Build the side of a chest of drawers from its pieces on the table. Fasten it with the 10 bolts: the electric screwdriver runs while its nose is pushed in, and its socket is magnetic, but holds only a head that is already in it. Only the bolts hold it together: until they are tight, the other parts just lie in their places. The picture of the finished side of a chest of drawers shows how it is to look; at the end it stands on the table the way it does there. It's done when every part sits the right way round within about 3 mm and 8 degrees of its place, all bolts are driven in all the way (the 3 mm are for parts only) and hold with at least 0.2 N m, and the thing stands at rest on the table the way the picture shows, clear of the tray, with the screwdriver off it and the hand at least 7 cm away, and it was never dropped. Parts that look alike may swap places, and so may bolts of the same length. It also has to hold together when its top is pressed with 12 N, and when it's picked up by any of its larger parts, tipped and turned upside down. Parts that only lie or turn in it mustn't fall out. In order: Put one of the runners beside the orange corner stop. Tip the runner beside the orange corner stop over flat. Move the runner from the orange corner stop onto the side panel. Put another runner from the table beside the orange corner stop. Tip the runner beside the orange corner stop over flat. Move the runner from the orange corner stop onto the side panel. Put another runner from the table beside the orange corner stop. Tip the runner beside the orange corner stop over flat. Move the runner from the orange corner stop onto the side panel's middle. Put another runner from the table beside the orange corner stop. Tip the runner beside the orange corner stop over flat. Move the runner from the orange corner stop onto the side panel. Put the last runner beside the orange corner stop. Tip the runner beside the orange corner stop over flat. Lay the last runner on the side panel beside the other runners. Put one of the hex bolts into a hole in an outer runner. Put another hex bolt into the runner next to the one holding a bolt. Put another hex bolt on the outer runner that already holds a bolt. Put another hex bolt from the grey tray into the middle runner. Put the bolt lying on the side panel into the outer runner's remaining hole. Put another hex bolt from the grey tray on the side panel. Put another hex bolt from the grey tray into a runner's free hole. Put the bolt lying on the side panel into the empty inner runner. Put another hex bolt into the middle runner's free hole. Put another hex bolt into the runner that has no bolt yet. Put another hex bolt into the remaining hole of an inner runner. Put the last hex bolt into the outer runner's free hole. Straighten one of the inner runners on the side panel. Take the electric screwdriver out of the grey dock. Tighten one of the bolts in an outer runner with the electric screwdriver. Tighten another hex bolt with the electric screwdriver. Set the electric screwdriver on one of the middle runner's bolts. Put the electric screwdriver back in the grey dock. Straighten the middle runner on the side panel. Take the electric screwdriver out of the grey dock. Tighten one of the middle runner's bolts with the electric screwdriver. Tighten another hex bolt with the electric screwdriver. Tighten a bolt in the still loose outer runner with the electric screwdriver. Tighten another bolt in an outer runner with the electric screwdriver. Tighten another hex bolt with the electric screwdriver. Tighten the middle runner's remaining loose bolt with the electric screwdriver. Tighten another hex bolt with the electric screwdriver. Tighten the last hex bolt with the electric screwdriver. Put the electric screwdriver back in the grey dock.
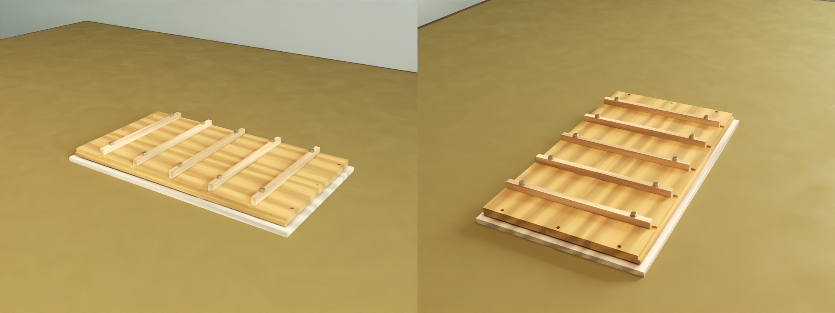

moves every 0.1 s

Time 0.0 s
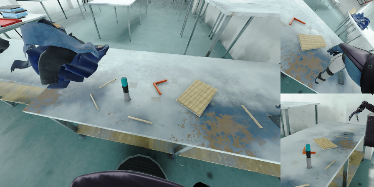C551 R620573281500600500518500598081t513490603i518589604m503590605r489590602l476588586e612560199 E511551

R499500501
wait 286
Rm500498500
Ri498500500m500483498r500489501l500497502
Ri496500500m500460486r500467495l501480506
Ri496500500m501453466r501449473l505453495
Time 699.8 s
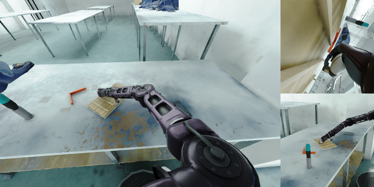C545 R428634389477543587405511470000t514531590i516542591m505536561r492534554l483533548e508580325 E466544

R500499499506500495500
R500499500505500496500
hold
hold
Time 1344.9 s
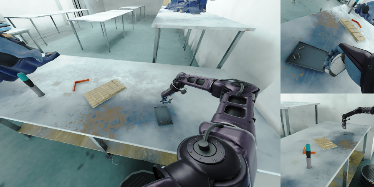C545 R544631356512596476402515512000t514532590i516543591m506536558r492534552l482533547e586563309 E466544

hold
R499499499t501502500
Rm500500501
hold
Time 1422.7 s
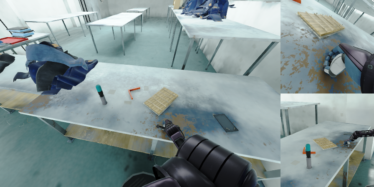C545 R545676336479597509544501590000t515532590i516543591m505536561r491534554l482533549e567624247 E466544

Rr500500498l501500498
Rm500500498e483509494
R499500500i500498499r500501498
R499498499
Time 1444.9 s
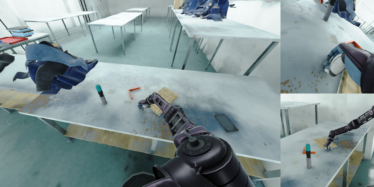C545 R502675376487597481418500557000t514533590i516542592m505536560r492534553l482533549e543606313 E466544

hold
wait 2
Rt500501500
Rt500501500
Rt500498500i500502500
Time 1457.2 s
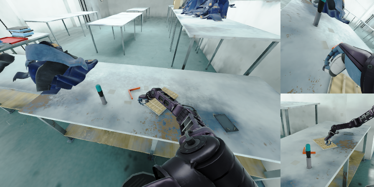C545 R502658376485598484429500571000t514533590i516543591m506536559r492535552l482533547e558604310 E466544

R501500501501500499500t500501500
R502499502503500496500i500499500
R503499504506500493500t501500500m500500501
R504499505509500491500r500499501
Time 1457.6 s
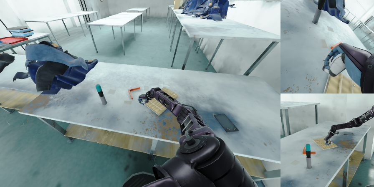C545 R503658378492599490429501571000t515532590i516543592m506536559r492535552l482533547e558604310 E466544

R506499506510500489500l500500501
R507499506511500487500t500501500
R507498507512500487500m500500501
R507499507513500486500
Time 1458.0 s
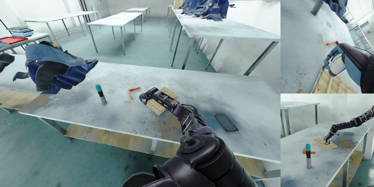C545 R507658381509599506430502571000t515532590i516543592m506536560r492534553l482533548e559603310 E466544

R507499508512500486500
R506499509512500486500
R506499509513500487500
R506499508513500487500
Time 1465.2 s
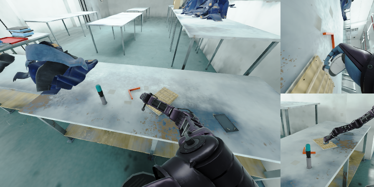C545 R512659387539586533431504573000t515533590i516543591m506536560r492534553l482533548e556607308 E466544

R491500489488500514500
R491500488488500514500
R491500488487501514500
R491500489487501514500
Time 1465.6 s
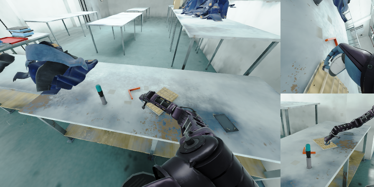C545 R508660381521596517431503572000t515533590i516543591m506536560r492534553l482533548e559605308 E466544

R490499489488500514500
R490500488488500514500
R492501488488501514500
R492501489488501514500
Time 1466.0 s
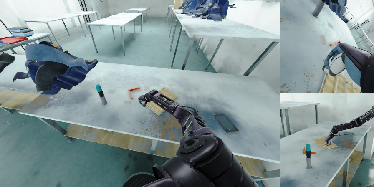C545 R504660376501600499431502572000t515533590i516543591m506536560r492534553l482533548e560605308 E466544

R492502490489500513500
R493504491491500511500
R495508493493500508500
R498514496496500504500
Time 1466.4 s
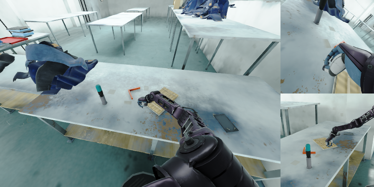C545 R501662373485598485431501572000t515533590i516543591m506536560r492534553l482533548e558606308 E466544

R498518497
R498519498
R498519498500500500500
R499518500
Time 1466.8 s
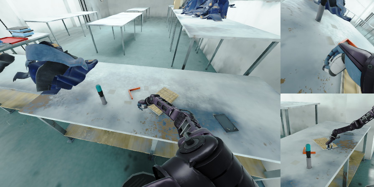C545 R500670372484597484431501572000t515533590i516543591m506536560r492534553l482533548e554609307 E466544

R500515500
R500510500
R500506499
hold
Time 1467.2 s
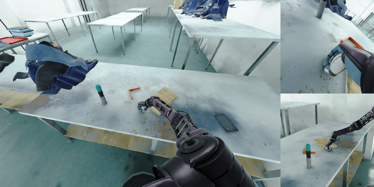C545 R500675372484597484431501572000t515533590i516543591m506536560r492534553l482533548e551610307 E466544

hold
hold
hold
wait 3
Rt500498500i500502500
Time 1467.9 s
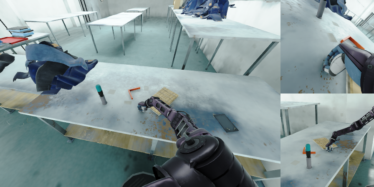C545 R500676372484597484431501572000t515533590i516543591m506536560r492534553l482533548e551610307 E466544

Rt500496500i499504500
Rt500493500i499509500
Rt500496500m500500501r500500501l500500501
Rm500500502r500500502
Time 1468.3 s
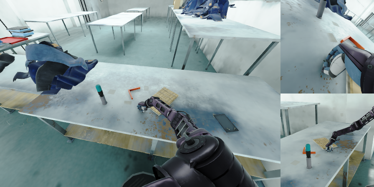C545 R500676372484597484431501572003t515527590i515550591m506536560r492534553l482533549e551610307 E466544

Rt500499500
Rl500500501
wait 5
R499496499
R499486498
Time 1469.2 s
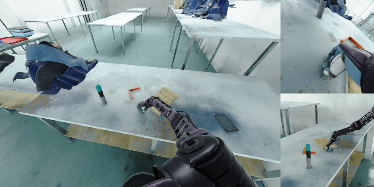C545 R500675372484597484431501572005t515526590i515552591m506536562r492534555l482533550e551610307 E466544

R500477498
R500470499
R499468500
R499470500
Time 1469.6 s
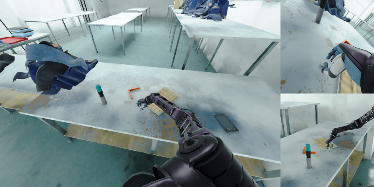C545 R500666372484597484431501572005t515526590i515552591m506536562r492534555l482533550e557607307 E466544

R499477499
R500487499
hold
hold
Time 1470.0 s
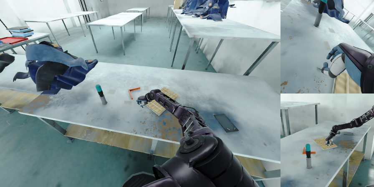C545 R500658372484597484431501572005t515526590i515552591m506536562r492534555l482533550e560605308 E466544

R499500499
hold
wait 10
Re503495503
Re506488507
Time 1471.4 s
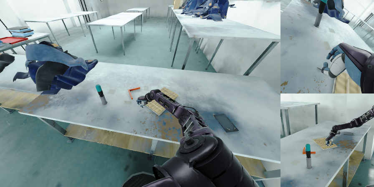C545 R500658372484597484431501572005t515526590i515552591m506536562r492534555l482533550e560604308 E466544

R499499500e508483510
Re508482511
Re507481511
Re505481510
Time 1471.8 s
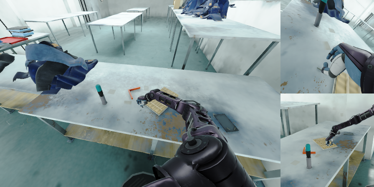C545 R500658372484597484431501572005t515526590i515552591m506536562r492534555l482533550e563597313 E466544

Re503482509
Re502483509
Re501484509
R500499499e501487507
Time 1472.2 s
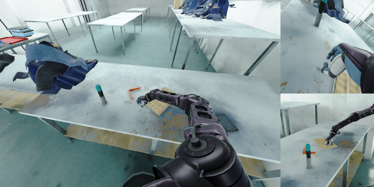C545 R500658372484597484431501572005t515526590i515552591m506536562r492534555l482533550e564589317 E466544

hold
hold
hold
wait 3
R501499499500502500500i500501500
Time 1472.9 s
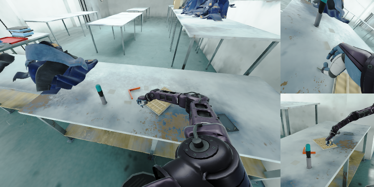C545 R500658372484597484431501572005t515526590i515552591m506536562r492534555l482533550e564588318 E466544

R503499500500505500500
R505500501500508500500
R507499501500512500500
R510499501500515500500
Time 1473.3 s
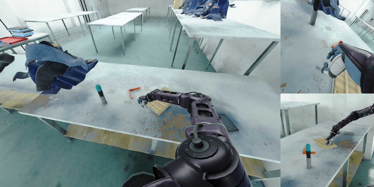C545 R502658373482597485440501580006t515526590i515553591m506536562r492534555l482533550e566586317 E466544

R513500503500517500500
R513501504500518500500
R513501504500518499500
R513500503500518499500
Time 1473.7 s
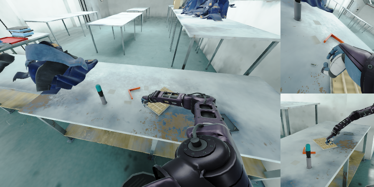C545 R508658375480597490461501592006t515526590i515553591m506536562r492534555l482533550e569586315 E466544

R512500503500519500500
R512499504500519500500
R512499504500519500500
R512500504501519500500
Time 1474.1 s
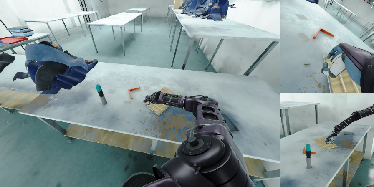C545 R513658377478597496488501599006t515526590i515553591m506536562r492534555l482533550e571588313 E466544

R512501504501519500500
R512501504500519500500
R512501504500518499500e498502500
R512501504500518499500
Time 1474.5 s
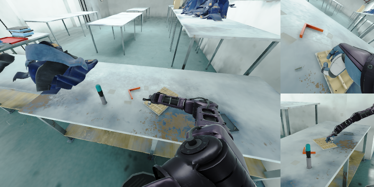C545 R519658379478597502515501599006t515526590i515553591m506536562r492534555l482533550e571590312 E466544

R512500504500518500500
R512500504500519500500
R512500504500519499500
R512500504500519499500
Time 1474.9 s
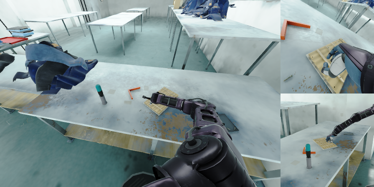C545 R524659382479597508541501591006t515526590i515553591m506536562r492534555l482533550e569592312 E466544

R511500504500518500500
R511500503500518500500
R511501503501517499500
R509503503501515499500
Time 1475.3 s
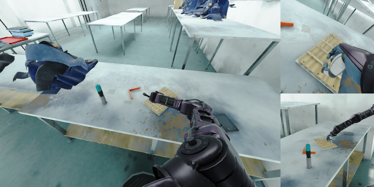C545 R529659383482597513563501578006t515526590i515553591m506536562r492534555l482533550e567595312 E466544

R508504503500513500500
R506505501500510500500
R504506501500506499500
R502505500500503499500
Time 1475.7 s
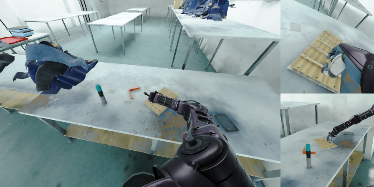C545 R532661385485598516574501567006t515526590i515553591m506536562r492534555l482533550e563597312 E466544

R500502500
hold
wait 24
R499500499500501500500
R499505499500502500500t500503499i500497499
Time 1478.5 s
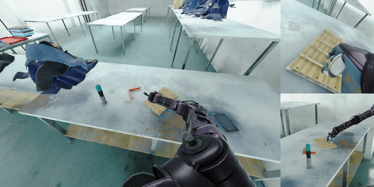C545 R532662385485598516574500567006t515526590i515553591m506536562r492534555l482533550e563598312 E466544

R498510498500503500500t500507497i501493497m500500498r500500498l500500498
R497514498500503500500t501511495i502490495m500500497l501500498
R498515498500504500500t500498501i500502501m499500501r500500501l501499501
R499512498l500500501
